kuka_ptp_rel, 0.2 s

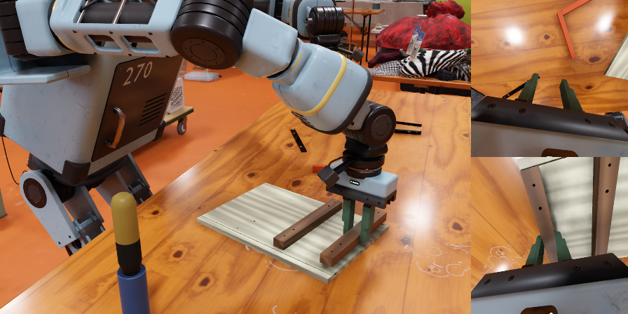R joints 120 4 -134 66 -63 54 157, 579 -77 34, 0 0 -100, -95 30 0, 23. L joints 106 68 -86 124 -95 88 36, 408 311 157, 0 0 -100, -34 -94 0, 44. Torso joints 425. Base. Camera 681 -824 471, -39 84 -37, 91 41 -2

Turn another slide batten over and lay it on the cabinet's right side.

R: PTP_REL {A1 -1.18, A2 0.49, A3 1.30, A4 -0.28, A5 -1.88, A6 0.46, A7 1.00}
R: GRIP(1.4)
